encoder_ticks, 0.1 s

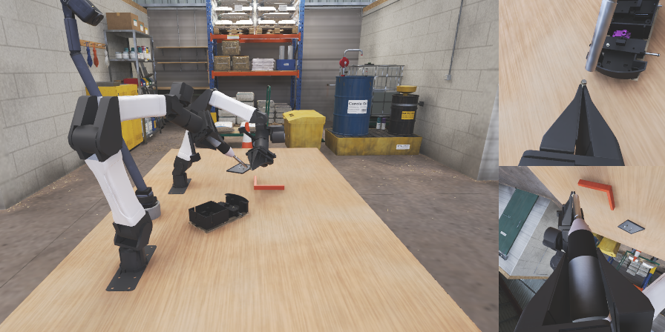R joints 68 -17 110 29 107 -34, 265 12 257, 58 65 -50, -77 22 -60, 36. L joints 10 21 92 62 40 57, 382 89 152, -8 -76 -64, -74 48 -48, 2. Camera 368 -1014 498, 0 96 -30, 100 -1 -1
2821,1851,3295,2378,3265,1665,36,2158,2289,3099,2751,2505,2701,2

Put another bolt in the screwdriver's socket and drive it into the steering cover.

2821,1851,3295,2378,3265,1665,26,2161,2278,3124,2741,2505,2706,0
